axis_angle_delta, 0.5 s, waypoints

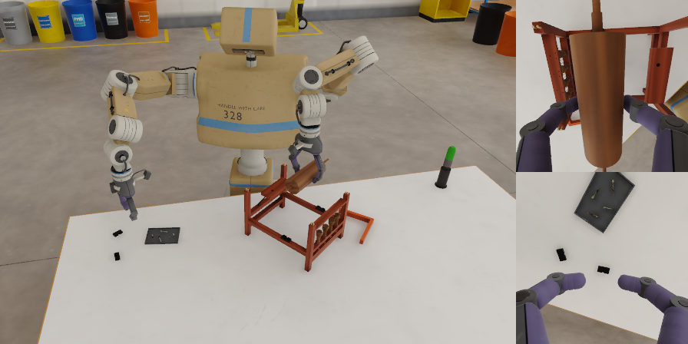R 488 -360 151, 0 -3 -100, 79 61 -1, 35, tips 0 -26 130, 0 25 131. L 411 198 276, 1 0 -100, -61 -80 -1, 46, tips 0 30 145, 0 -32 146. Base. Camera 1474 107 1006, -82 -5 -56, -6 100 1

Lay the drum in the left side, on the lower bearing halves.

right position: 0.0 0.0 0.0; gripper: 3.5; thumb: 0.0 -0.1 0.0; index: 0.0 0.0 0.0
left position: 0.0 0.6 -13.6; rotation: -0.67 -0.10 0.74 0.7; gripper: 3.2; thumb: 0.0 -2.6 -0.9; index: 0.0 3.7 -1.4
base: 0.0 0.0 0.0
